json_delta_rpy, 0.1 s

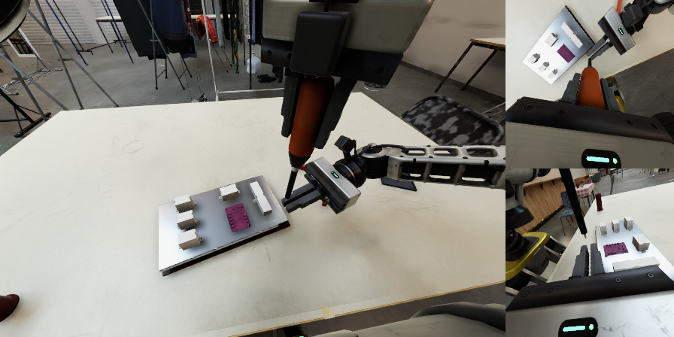R 296 -115 129, -25 94 -21, 97 26 0, 6. L 290 -104 309, 1 0 -100, -65 -76 -1, 34. Base. Head -8 46. Camera 120 -12 431, 69 -10 -72, -15 -99 0

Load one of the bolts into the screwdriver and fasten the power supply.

{"right": {"grip": 0.07}, "left": {"grip": 0.00}}
